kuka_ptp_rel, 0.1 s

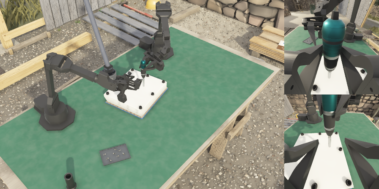R joints 36 7 108 80 54 69, 340 -67 212, -9 92 -38, 99 13 8, 56. L joints 44 12 99 88 49 76, 327 -5 248, -10 -96 -26, -99 10 1, 31. Camera 1256 -977 1271, -51 53 -67, 73 69 -1

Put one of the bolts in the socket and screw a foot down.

R: PTP_REL {A1 -2.62, A2 -0.93, A3 0.32, A4 -3.67, A5 1.28, A6 -2.38}
R: GRIP(65.3)
L: GRIP(26.7)
